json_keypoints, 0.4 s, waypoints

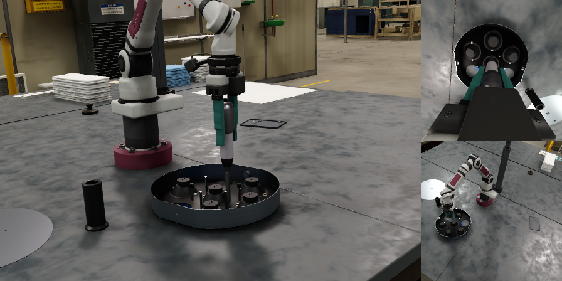R 433 -63 160, -1 0 -100, 21 -98 0, 35. Camera 1169 -741 435, -73 63 -27, 66 75 -5
{"arm": {"points": [433.9, -62.5, 280.3, 427.4, -35.9, 160.3, 438.7, -89.7, 160.3]}}

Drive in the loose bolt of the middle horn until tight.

{"arm": {"points": [433.7, -62.6, 276.9, 430.9, -52.8, 156.9, 435.2, -72.8, 156.9]}}
